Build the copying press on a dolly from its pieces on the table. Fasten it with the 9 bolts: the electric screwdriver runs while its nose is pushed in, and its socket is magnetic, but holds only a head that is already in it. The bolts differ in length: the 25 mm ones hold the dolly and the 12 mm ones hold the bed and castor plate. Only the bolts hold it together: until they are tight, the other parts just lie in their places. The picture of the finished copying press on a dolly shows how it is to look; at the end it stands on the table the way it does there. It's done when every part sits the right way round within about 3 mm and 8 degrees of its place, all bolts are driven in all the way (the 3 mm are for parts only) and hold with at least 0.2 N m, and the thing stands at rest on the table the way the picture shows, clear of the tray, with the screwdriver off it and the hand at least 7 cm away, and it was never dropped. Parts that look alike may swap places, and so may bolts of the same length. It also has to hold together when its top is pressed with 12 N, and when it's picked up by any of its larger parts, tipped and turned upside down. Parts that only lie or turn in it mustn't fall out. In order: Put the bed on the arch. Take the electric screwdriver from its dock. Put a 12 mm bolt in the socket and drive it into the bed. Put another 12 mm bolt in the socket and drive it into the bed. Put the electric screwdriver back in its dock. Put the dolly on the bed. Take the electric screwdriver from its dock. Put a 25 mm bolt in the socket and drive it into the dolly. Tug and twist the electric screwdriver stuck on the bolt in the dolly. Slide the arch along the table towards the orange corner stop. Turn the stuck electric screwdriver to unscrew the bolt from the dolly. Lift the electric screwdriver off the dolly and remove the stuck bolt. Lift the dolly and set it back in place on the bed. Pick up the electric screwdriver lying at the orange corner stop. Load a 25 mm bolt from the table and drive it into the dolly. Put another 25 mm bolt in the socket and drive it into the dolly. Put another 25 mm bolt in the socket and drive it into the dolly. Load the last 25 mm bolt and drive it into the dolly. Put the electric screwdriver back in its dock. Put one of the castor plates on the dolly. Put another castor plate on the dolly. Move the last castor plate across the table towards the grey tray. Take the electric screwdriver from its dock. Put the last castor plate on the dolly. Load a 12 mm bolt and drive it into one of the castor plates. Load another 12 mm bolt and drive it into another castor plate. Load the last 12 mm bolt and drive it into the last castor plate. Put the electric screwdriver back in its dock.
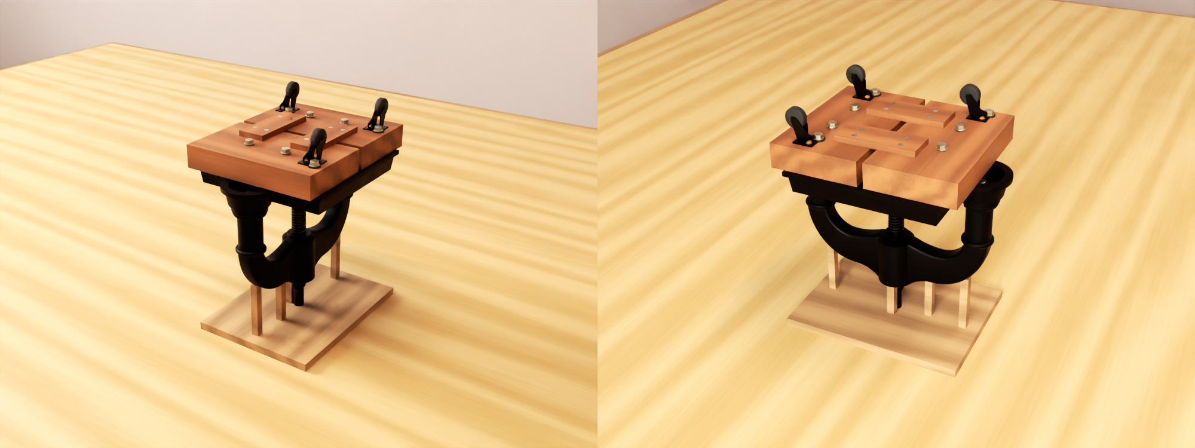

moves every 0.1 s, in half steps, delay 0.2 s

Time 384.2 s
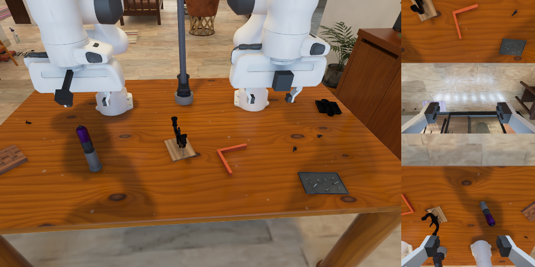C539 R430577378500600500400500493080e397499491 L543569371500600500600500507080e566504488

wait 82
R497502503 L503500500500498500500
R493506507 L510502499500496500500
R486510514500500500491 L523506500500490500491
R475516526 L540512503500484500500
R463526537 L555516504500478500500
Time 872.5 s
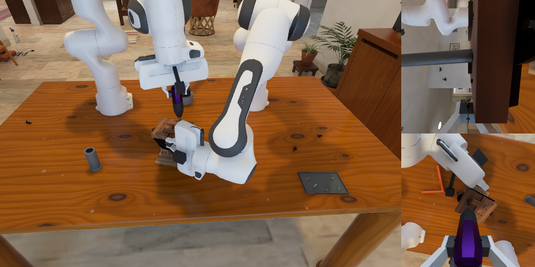C539 R483587410506600504404507475032e405500494 L474625398412500547500600500001e558540449

hold
hold
hold
hold
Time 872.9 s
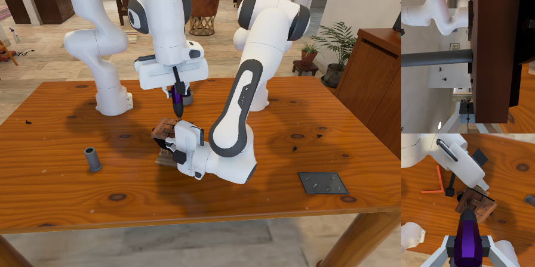C539 R483587410506600505403507475032e405500494 L474625398412500547500600500001e558540449

hold
hold
hold
hold
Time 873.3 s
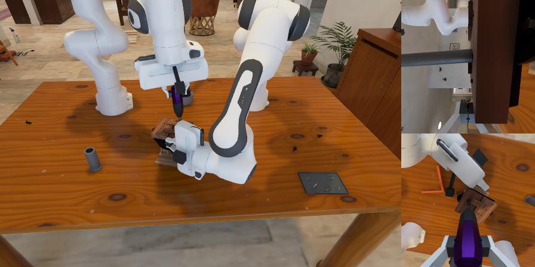C539 R483587410506600505403507475032e405500494 L474625398412500547500600500001e558540449

hold
hold
hold
hold
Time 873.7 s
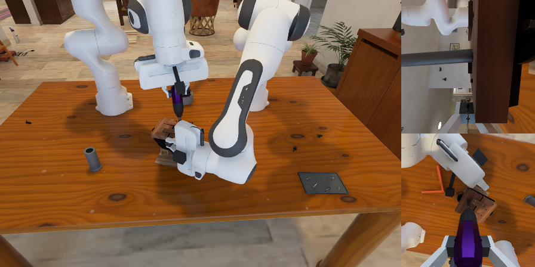C539 R483587410506600504404507475032e405500494 L474625398412500547500600500001e558540449

hold
hold
hold
hold
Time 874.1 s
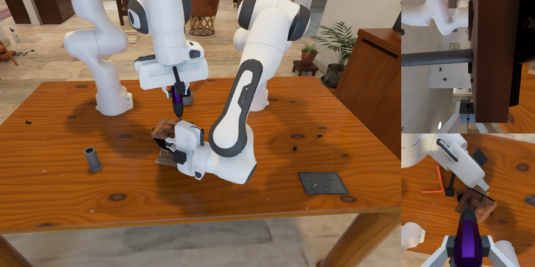C539 R483587410506600505403507475032e405500494 L474625398412500547500600500001e558540449

hold
hold
hold
hold
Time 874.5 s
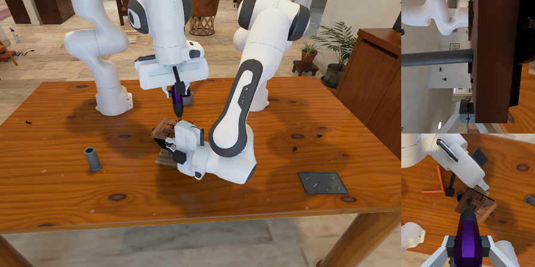C539 R483587410506600504404507475032e405500494 L474625398412500547500600500001e558540449

hold
hold
hold
hold
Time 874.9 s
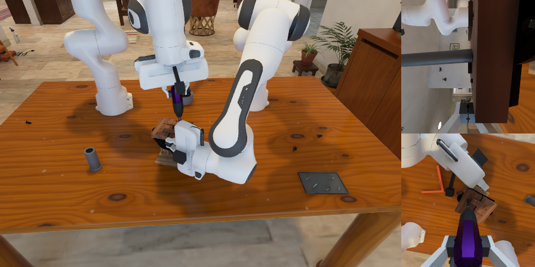C539 R483587410506600504404507475032e405500494 L474625398412500547500600500001e558540449

hold
hold
hold
hold
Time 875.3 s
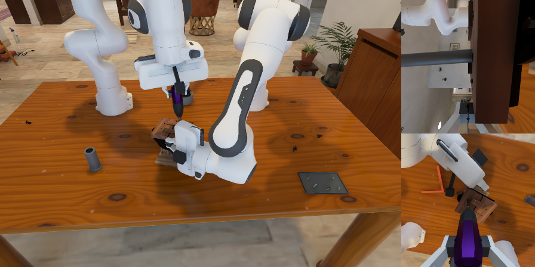C539 R483587410506600505404507475032e405500494 L474625398412500547500600500001e558540449

hold
hold
hold
hold
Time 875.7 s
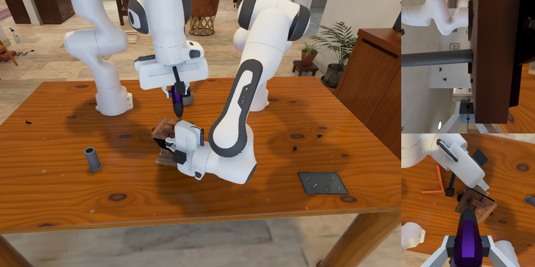C539 R483587410506600504403507475032e405500494 L474625398412500547500600500001e558540449

hold
hold
hold
hold
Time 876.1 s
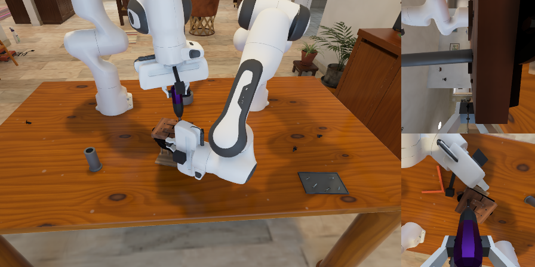C539 R483587410506600505404507475032e405500494 L474625398412500547500600500001e558540449

hold
hold
hold
hold
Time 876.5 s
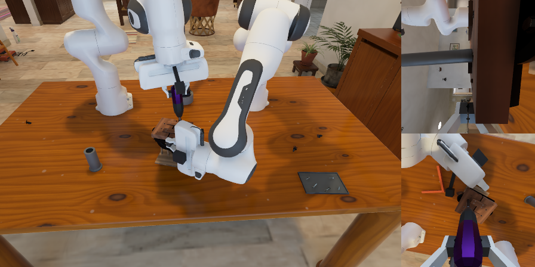C539 R483587410506600504404507475032e405500494 L474625398412500547500600500001e558540449

hold
hold
hold
hold
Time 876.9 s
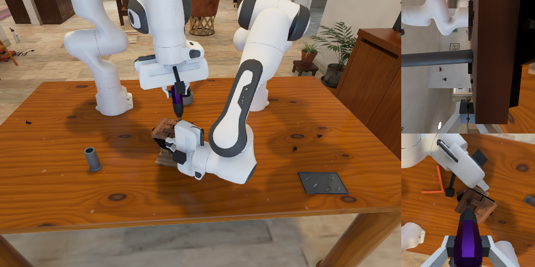C539 R483587410506600504404507475032e405500494 L474625398412500547500600500001e558540449

hold
hold
hold
hold
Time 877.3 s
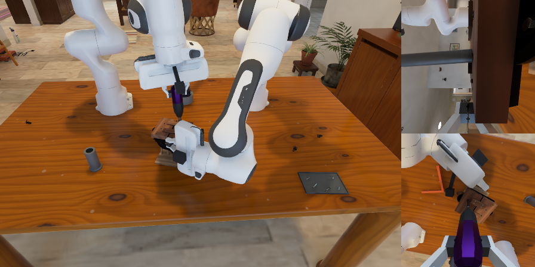C539 R483587410506600504404507475032e405500494 L474625398412500547500600500001e558540449

hold
hold
hold
hold
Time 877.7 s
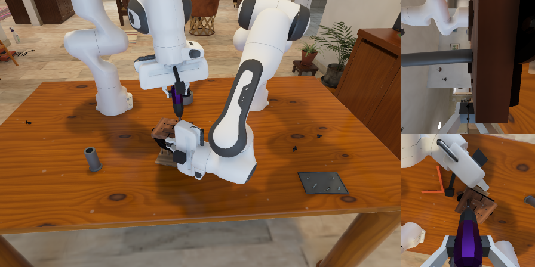C539 R483587410506600504403507475032e405500494 L474625398412500547500600500001e558540449

hold
hold
hold
hold
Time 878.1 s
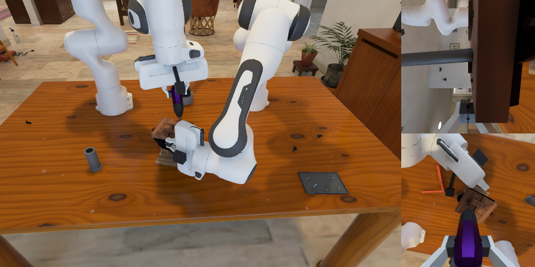C539 R483587410506600505404507475032e405500494 L474625398412500547500600500001e558540449

hold
hold
hold
hold
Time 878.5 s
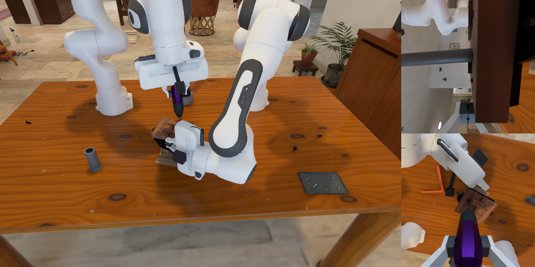C539 R483587410506600505404507475032e405500494 L474625398412500547500600500001e558540449

hold
hold
hold
hold
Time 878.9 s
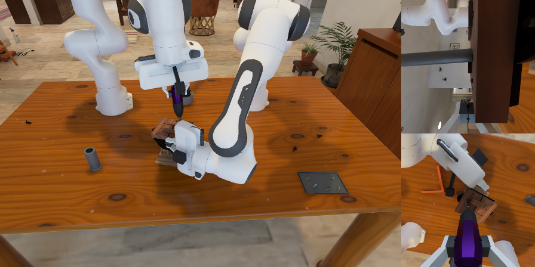C539 R483587410506600505404507475032e405500494 L474625398412500547500600500001e558540449

hold
hold
hold
hold
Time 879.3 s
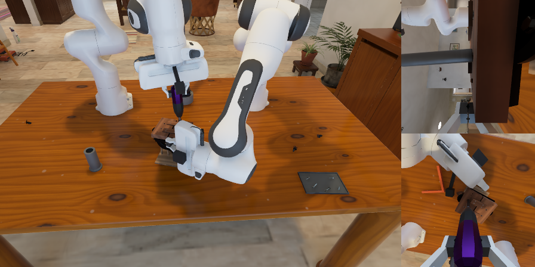C539 R483587410506600504403507475032e405500494 L474625398412500547500600500001e558540449

hold
hold
hold
hold
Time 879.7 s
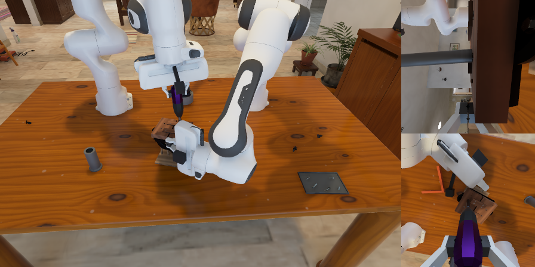C539 R483587410506600504404507475032e405500494 L474625398412500547500600500001e558540449

hold
hold
hold
hold
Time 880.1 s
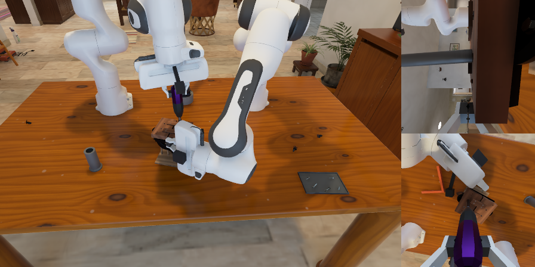C539 R483587410506600504404507475032e405500494 L474625398412500547500600500001e558540449

hold
hold
hold
hold
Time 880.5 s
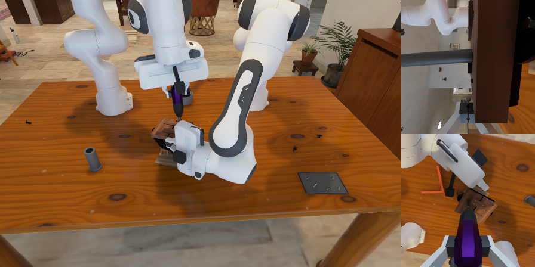C539 R483587410506600504403507475032e405500494 L474625398412500547500600500001e558540449

hold
hold
hold
hold
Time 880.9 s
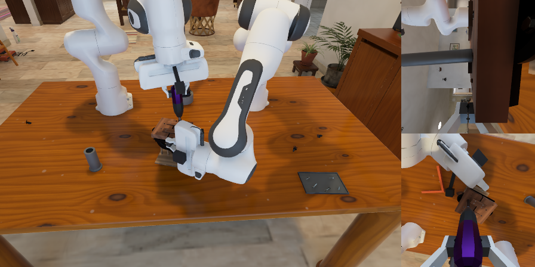C539 R483587410506600504404507475032e405500494 L474625398412500547500600500001e558540449

hold
hold
hold
hold
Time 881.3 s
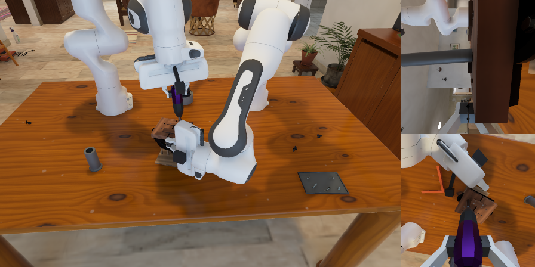C539 R483587410506600504403507475032e405500494 L474625398412500547500600500001e558540449

hold
hold
hold
hold
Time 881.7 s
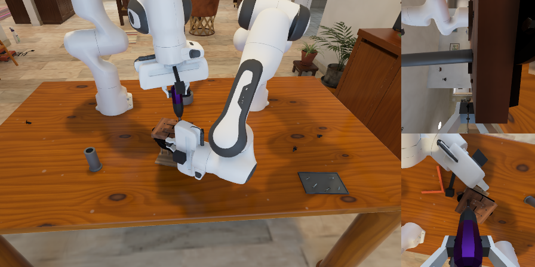C539 R483587410506600504404507475032e405500494 L474625398412500547500600500001e558540449

hold
hold
hold
hold
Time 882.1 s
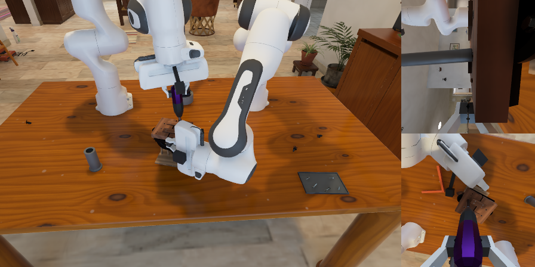C539 R483587410506600504403507475032e405500494 L474625398412500547500600500001e558540449

hold
hold
hold
hold
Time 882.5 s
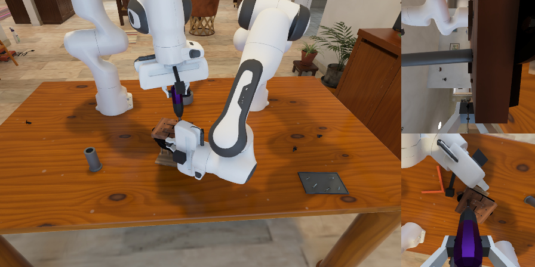C539 R483587410506600504404507475032e405500494 L474625398412500547500600500001e558540449

hold
hold
hold
hold
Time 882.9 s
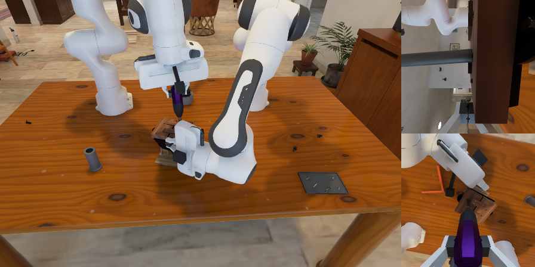C539 R483587410506600504403507475032e405500494 L474625398412500547500600500001e558540449

hold
hold
hold
hold
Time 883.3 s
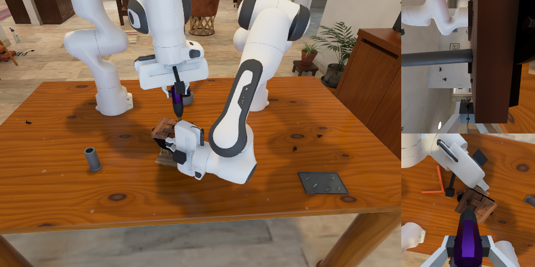C539 R483587410506600504404507475032e405500494 L474625398412500547500600500001e558540449

hold
hold
hold
hold
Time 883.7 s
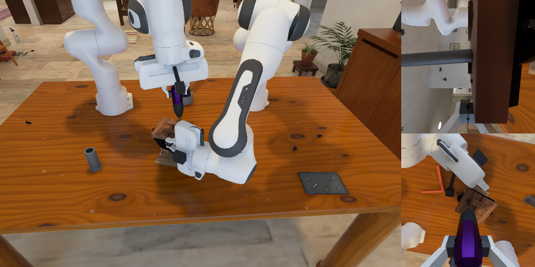C539 R483587410506600504403507475032e405500494 L474625398412500547500600500001e558540449

hold
hold
hold
hold
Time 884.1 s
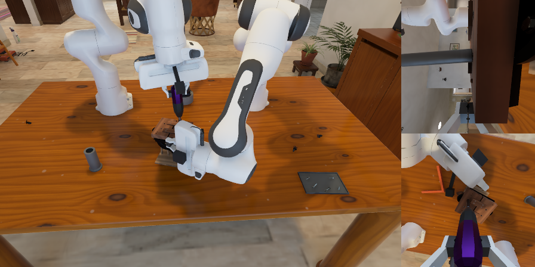C539 R483587410506600504403507475032e405500494 L474625398412500547500600500001e558540449

hold
hold
hold
hold
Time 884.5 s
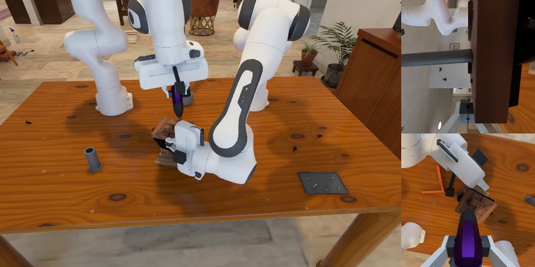C539 R483587410506600504404507475032e405500494 L474625398412500547500600500001e558540449

hold
hold
hold
hold
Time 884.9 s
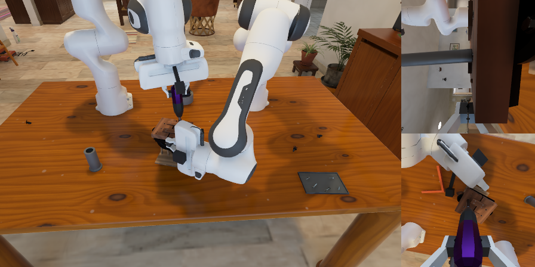C539 R483587410506600504404507475032e405500494 L474625398412500547500600500001e558540449

hold
hold
hold
hold
